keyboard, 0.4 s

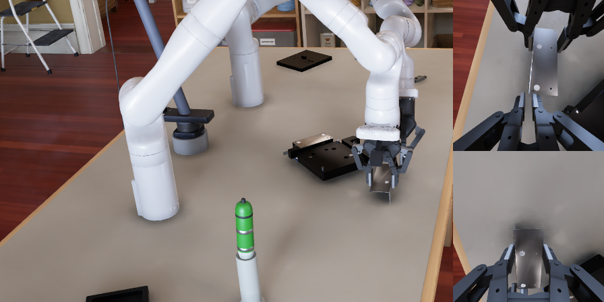R 266 804 1407, -1 100 6, -94 -3 34, 45. L 321 810 1501, -14 86 -48, -97 -1 25, 11. Camera 851, -5 44 90, 99 12 0

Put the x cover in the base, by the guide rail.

R> r1 x10 L> d5 r29 w17
